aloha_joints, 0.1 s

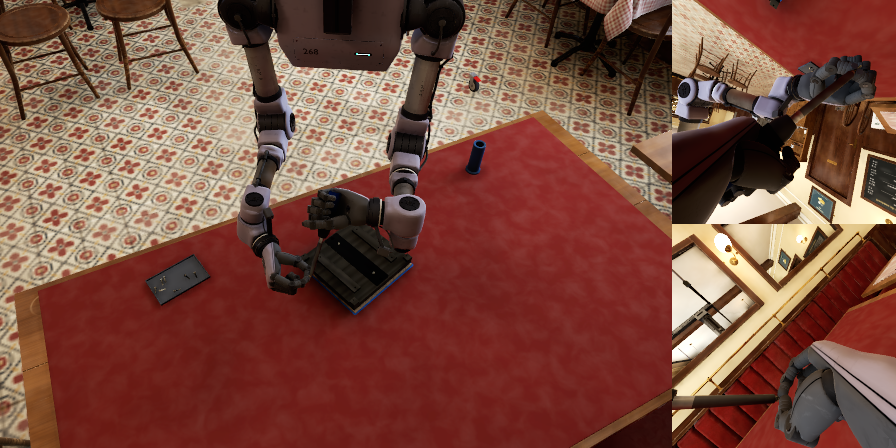R joints -4 -8 99 73 -41 4, 509 -24 203, 25 96 -9, 97 -24 6, 0, tips 15 40 108, 21 49 109, 5 43 70, -11 40 63, -27 38 57. L joints 7 -7 90 -96 89 -31, 451 -38 360, 48 -78 39, 62 62 48, 0, tips 35 -63 104, 21 -38 68, 5 -37 68, -11 -32 64, -25 -30 61. Torso joints 546. Base. Camera 1161 96 1205, -63 -6 -77, -9 100 0
[0.122, -0.119, 1.578, -1.671, 1.560, -0.539, 0.00, 0.035, -0.063, 0.104, 0.021, -0.038, 0.068, 0.005, -0.037, 0.068, -0.011, -0.032, 0.064, -0.025, -0.030, 0.061, -0.072, -0.138, 1.728, 1.275, -0.709, 0.074, 0.00, 0.015, 0.040, 0.108, 0.021, 0.049, 0.109, 0.005, 0.043, 0.070, -0.011, 0.040, 0.063, -0.027, 0.038, 0.057, 0.546, 0.000, 0.000, 0.000]

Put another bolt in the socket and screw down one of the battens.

[0.124, -0.119, 1.580, -1.674, 1.560, -0.534, 0.00, 0.035, -0.065, 0.102, 0.021, -0.044, 0.057, 0.006, -0.044, 0.054, -0.011, -0.040, 0.052, -0.027, -0.040, 0.048, -0.073, -0.140, 1.735, 1.266, -0.710, 0.081, 0.00, 0.017, 0.044, 0.106, 0.021, 0.046, 0.107, 0.005, 0.043, 0.071, -0.011, 0.040, 0.064, -0.027, 0.038, 0.057, 0.547, 0.000, 0.000, 0.000]
